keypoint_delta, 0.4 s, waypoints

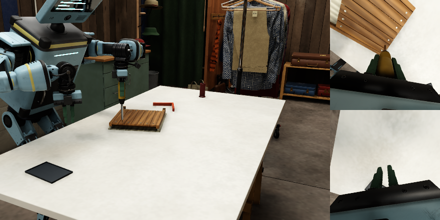R -396 435 1283, 0 100 0, 95 -1 31, 15. L -208 380 1545, -1 100 0, 23 0 -97, 34. Base. Camera 1328, 0 29 96, 100 -2 0

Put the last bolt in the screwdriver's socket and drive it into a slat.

R500500500 L500498500498500509503500491 B500500500
